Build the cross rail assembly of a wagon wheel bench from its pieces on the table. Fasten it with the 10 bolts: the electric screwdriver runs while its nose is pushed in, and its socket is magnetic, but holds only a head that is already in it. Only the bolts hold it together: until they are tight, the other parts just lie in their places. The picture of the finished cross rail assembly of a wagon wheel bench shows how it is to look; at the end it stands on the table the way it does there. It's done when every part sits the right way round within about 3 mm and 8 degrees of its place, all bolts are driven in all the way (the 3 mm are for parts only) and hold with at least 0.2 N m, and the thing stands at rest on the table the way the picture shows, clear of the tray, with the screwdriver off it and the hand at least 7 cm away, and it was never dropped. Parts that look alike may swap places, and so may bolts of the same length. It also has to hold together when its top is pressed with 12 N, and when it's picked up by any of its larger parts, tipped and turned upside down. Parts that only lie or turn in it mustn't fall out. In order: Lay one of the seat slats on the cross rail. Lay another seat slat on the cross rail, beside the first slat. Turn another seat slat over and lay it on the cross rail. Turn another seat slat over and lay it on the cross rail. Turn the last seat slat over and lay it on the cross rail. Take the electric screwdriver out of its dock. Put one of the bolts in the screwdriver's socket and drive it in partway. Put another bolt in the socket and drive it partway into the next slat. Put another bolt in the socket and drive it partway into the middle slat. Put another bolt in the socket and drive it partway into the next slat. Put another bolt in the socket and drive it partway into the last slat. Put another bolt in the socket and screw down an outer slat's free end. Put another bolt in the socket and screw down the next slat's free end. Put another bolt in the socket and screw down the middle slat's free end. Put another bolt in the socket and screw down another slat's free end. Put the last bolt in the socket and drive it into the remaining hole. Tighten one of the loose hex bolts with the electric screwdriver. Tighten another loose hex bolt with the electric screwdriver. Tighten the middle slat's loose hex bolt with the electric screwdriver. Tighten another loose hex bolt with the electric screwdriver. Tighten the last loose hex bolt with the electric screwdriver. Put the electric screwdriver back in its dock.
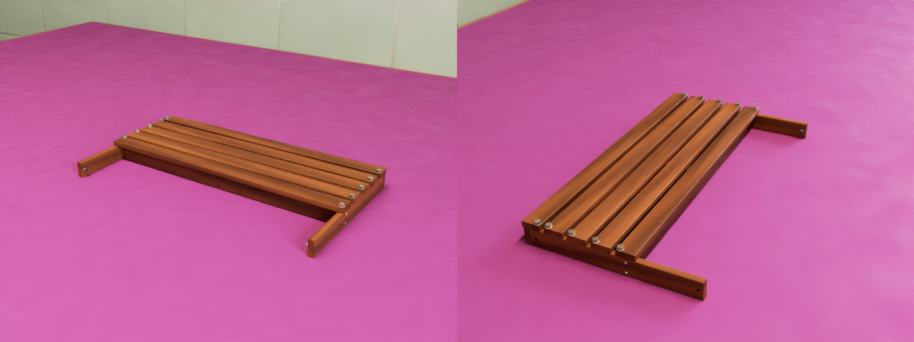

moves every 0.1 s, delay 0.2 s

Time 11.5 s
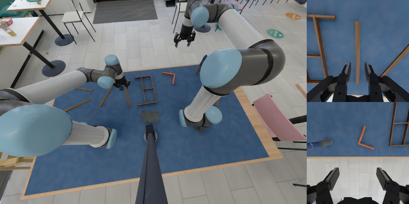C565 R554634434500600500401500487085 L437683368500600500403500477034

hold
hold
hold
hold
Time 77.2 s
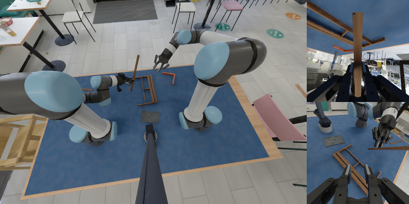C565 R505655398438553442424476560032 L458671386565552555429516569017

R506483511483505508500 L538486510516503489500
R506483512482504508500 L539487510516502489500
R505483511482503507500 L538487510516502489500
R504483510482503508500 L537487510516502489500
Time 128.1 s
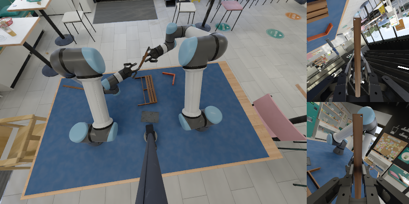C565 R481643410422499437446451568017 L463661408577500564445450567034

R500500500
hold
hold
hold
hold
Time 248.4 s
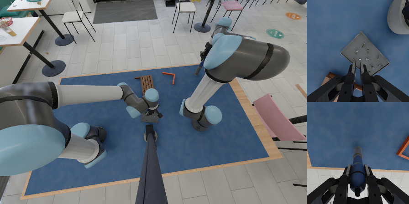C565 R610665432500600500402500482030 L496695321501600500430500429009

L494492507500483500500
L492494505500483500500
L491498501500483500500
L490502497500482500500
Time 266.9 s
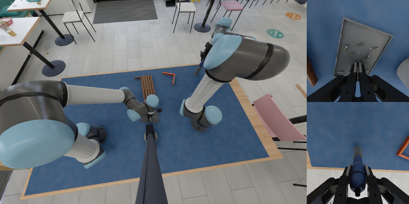C565 R610664432500600500402500482030 L487706314486599497524500403002

R500460501 L495483507493506496500
R500455500 L493486510490508494500
R500455500 L492490512489510493500
R500455500 L491493513489512492500
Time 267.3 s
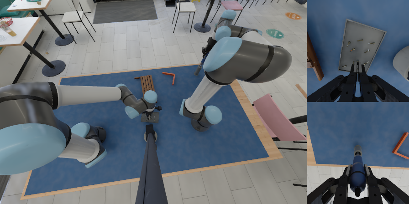C565 R610650433500600500402500482030 L486699316491599491517492402002

R497458498 L491497513489512491500
R490463493 L491499514489511490500
R481473488 L491499514490510490500
R470485482 L491499514490511489500
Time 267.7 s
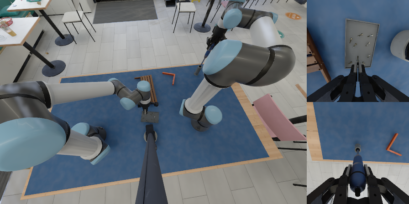C565 R609632432500600500402500482030 L482697322501597475498475403002

R461495477 L491499513490511488500
R457501474 L491500513490511488500
R455503472 L491500514491510488500
R457504472 L491499514492510488500
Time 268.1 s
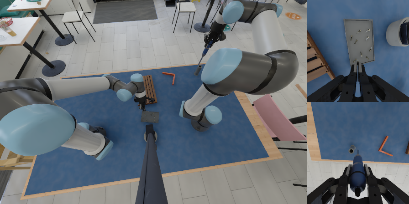C565 R595627423500600500402500482030 L478696328512591460477463410002

R456504472 L490499513492510487500
R456503473 L490500513492509486500
R456503473 L491499514492509486500
R455503472 L491499514492509486500
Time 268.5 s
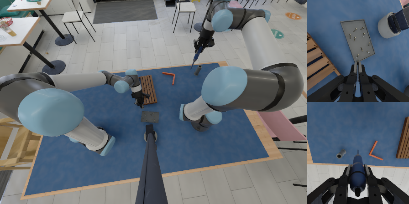C565 R576629411501600500402501482030 L474696334522582447456460420002

R456504473 L491499513493508486500
R456504473 L491499513493508485500
R456505473 L491499513493507484500
R456504473 L492499513494507484500
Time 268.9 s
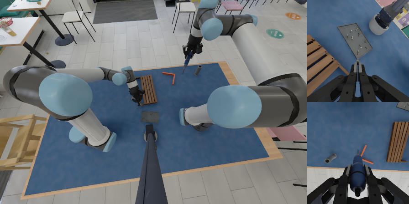C565 R556631399501600500402501482030 L469696340531569435438463431002

R455504473 L491499513494507484500
R456504473 L491499513494506484500
R457505472 L492499513494505483500
R457505473 L493500511495504483500
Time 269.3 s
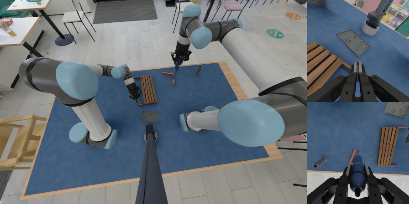C565 R537633387501600500402501482030 L466695346539555426423475441002

R456505473 L494501508495504484500
R456505473 L496501505495504486500
R456505472 L499502501496503488500
R456504473 L502504495498501491500
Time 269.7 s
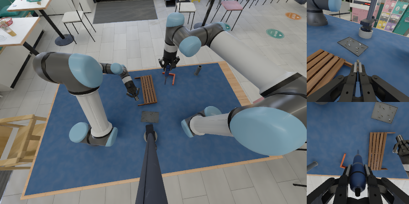C565 R518636374501600500402501482030 L463695350546538420415491447002

R455504473 L504505492499500494500
R455504473 L505504491499500497500
R456504473 L504503492
R455504473
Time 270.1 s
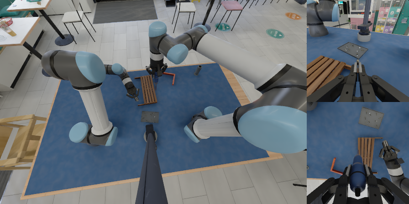C565 R498638362501600500402501482030 L464697348548530418414500449002

R456504473 L501500499
R458505475
R463505479
R469506483
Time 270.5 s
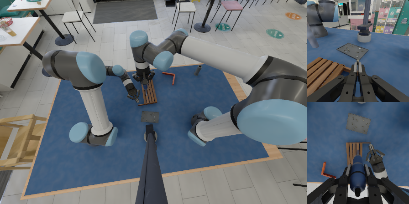C565 R480640350501600500402501482030 L465697346549530418414500449002

R478507488
R488508494
R495506498
hold
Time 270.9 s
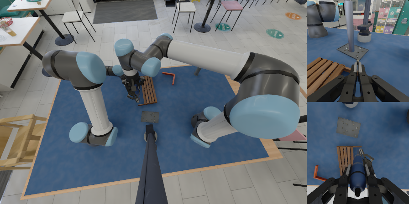C565 R468643343501600500402501482030 L465697346549530418414500449002

hold
hold
hold
hold
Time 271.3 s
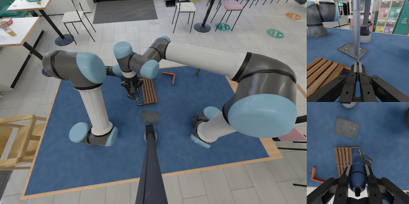C565 R467644343500600500402500482030 L465697346549530418414500449002

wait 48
R499501500
R498503501
R498505501
R499505501
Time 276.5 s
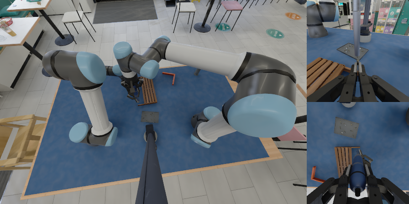C565 R467645343500600500402500482030 L465697346549530418414500449002

R499504500
R499502500
R500501500
hold
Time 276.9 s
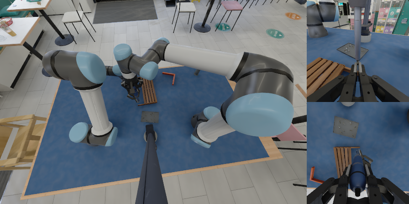C565 R466647343501600500402500482030 L465697346549530418414500449002

hold
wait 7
R500501500
R500502500
R500502500
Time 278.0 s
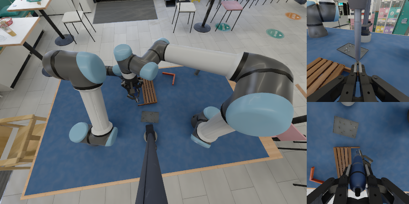C565 R466648343500600500402500482030 L465697346549530418414500449002

R500501500
R500501500
R500501500
R500501500
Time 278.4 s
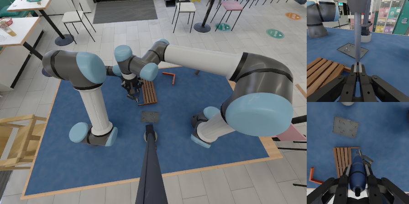C565 R466649343500600500402500482030 L465697346548530418414500449002

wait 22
R500501500
R500502500
R500503500
R500503500
R500504500
R500505500
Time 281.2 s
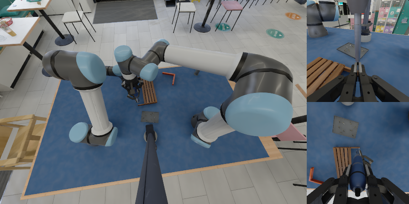C565 R466649343500600500402500482030 L465697346548530418414500449002

hold
R500504500 L500498500
R500504500
R500504500
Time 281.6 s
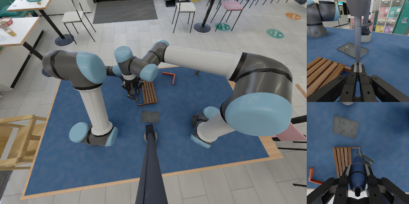C565 R466650343500600500402500482030 L465697346548530418414500449002

hold
R501499500
R501497500
hold
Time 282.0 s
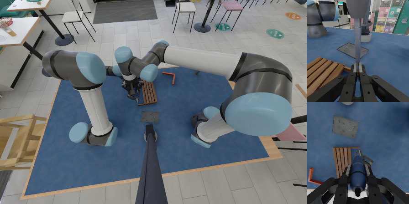C565 R466650343500600499402500482030 L465697346548530418414500449002

hold
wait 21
L500500500500500500514
L500500500500500500504
R501499498 L500501501
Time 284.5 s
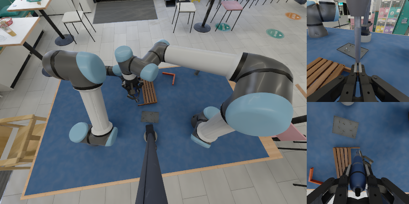C565 R467649343500600499402500482030 L465697346549530418414500449003

R505498494 L499504503
R511498494 L499507504503501500500
R520501500 L502507501506501501500
R525504505 L507505498509501502500
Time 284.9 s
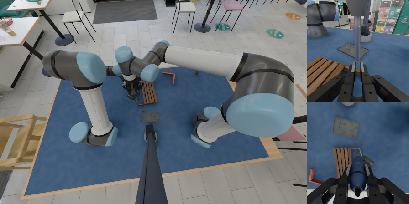C565 R468649342500600500402500482030 L464698347548530418414500449010

R524507507 L512504495513502502503
R518508506 L513502495513502502500
R510509503 L511501496512502502500
R503507501 L508502498509501502495
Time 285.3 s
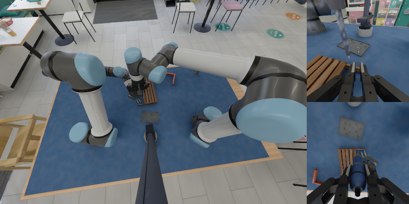C565 R478652344500600499402500482030 L468700346545543422412506452013

L505504499506500501500
R500500500 L502506499
L501506500501500500500
L501505500
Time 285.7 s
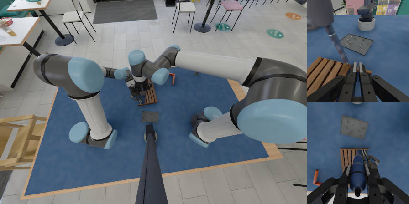C565 R480655344500600500402500482030 L471702345543553427412509454005

hold
hold
hold
hold
hold
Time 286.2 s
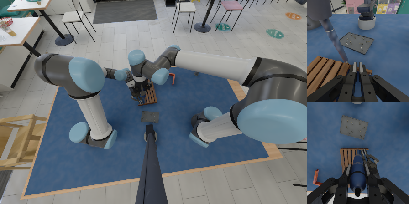C565 R480655344500600500402500482030 L471703345543552426411509454005

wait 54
R500500500
R500501501
R499502501
R499502501
R499502500
hold
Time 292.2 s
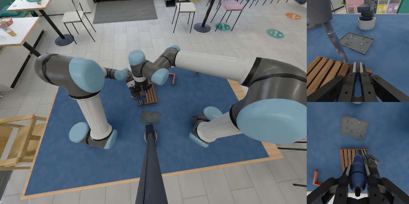C565 R479656344500600500402500482030 L471703345543552426411509454006

hold
R500499500
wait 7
R500500500
hold
R500501500
R500501500
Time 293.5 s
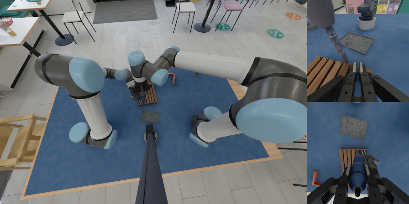C565 R479656344500600500402500482030 L471703345543552426411509454005

R500501500
R500501500
R500501500
hold
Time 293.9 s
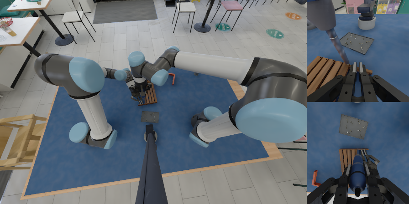C565 R479657344500600500402500482030 L471703345543552426411509454005

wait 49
R500500500
R500501500
R500502500
hold
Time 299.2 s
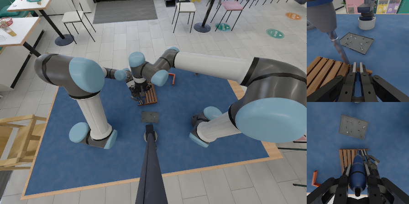C565 R479658344500600500402500482030 L471703345543552426411509454005

R500501500
hold
hold
R500500500
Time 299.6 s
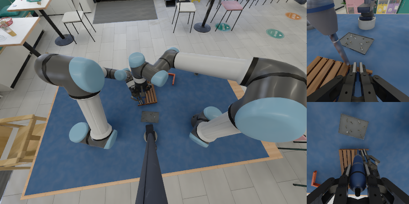C565 R479659344500600500402500482030 L471703345543552426411509454005

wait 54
R500501500
R500503500
R500504500
R500504500
R500504500
hold
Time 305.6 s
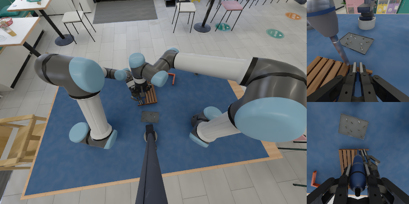C565 R479659344500600500402500482030 L471703345543552426411509454005

hold
hold
hold
hold
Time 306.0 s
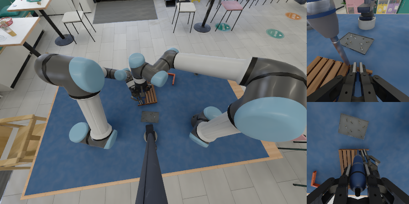C565 R479659344501600500402500482030 L471703345543552426411509454005

hold
hold
hold
hold
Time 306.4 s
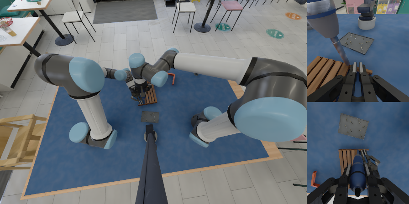C565 R479659344501600500402500482030 L471703345543552426411509454005

hold
hold
hold
hold
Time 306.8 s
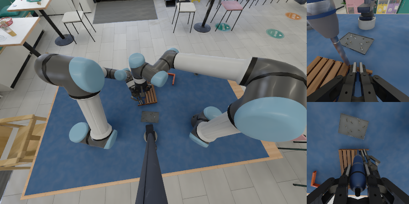C565 R479659344501600500402500482030 L471703345543552426411509454005

hold
hold
hold
hold
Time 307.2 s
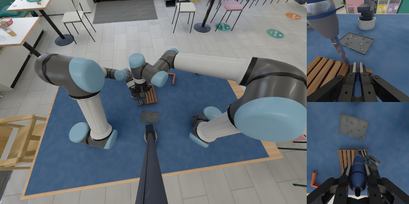C565 R479659344501600500402500482030 L471703345543552426411509454005

hold
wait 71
R500498500
R500492500
R501486500
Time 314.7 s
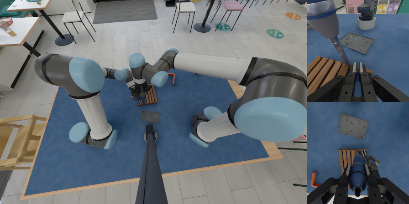C565 R479659344501600500402500482030 L471703345543552426411509454005

R504479500
R513476501
R522476502 L500503500
R529475503 L498500504
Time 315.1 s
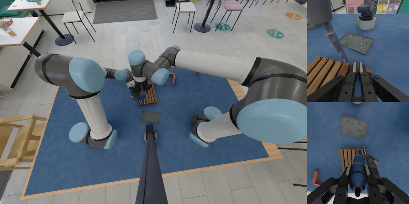C565 R480653344500600500402500482030 L471703345543552426411509454006

R532476503 L495495507501500501504
R528478503 L490490506503499503500
R522482503 L486487502504499504500
R516488503 L483490490506498507500
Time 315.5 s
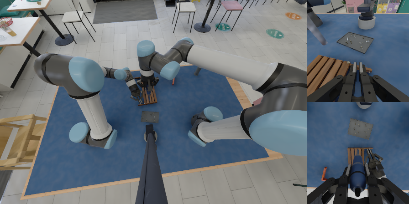C565 R493642346499600500402499482030 L470701347543554427411508454009

R510492502 L481495478509496511500
R504496501 L482499469511495513500
L484501465512495514500
R500499500 L489502464512495514500
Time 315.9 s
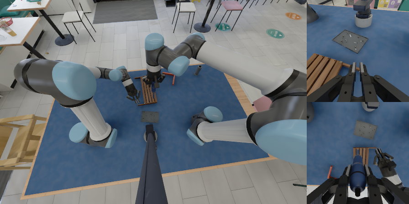C565 R499638346500600499402500482030 L462698341538566436413502450009

L495502464513494513500
L504503465513494513500
L513503467513494512500
L521503472513493512500
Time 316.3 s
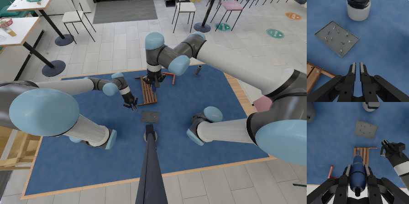C565 R499638346500600499402500482030 L459699325528583453418495443009

L527502478513493511500
L532502486513493511500
L535502492513492510500
L537502496513492509500
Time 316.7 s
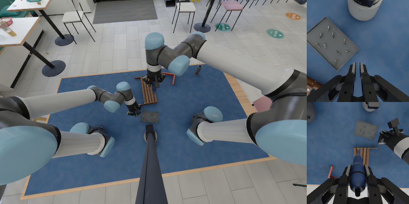C565 R499638346500600500402500482030 L469700314516595472426493434009

L538502499513493508500
L533503500511494506500
L526504500509495504500
L517506500506497503500
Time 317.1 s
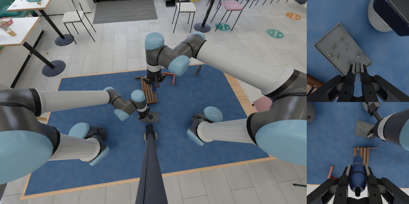C565 R499638346500600500402500482030 L484701313504600492434497425009

L508507500503498501500
L503505501501499500500
hold
hold
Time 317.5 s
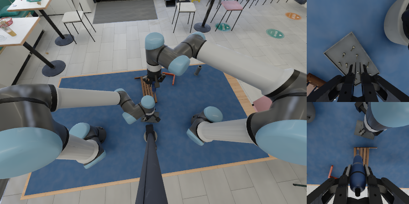C565 R499638346500600500402500482030 L491703312500600500438500422009

hold
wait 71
L501501499501502501500
L502503499501503501500
L503505498502505502500
